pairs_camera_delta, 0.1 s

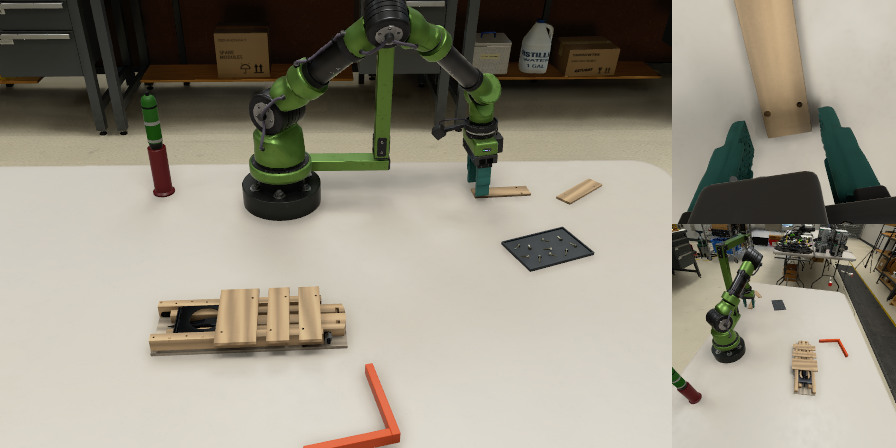R 315 -90 1387, 9 82 56, 10 55 -83, 51. Camera 723, 0 -83 -56

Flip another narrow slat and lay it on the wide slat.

position x=+0 y=+10 z=+5 rotation rx=+0.1 ry=+0.0 rz=+0.0
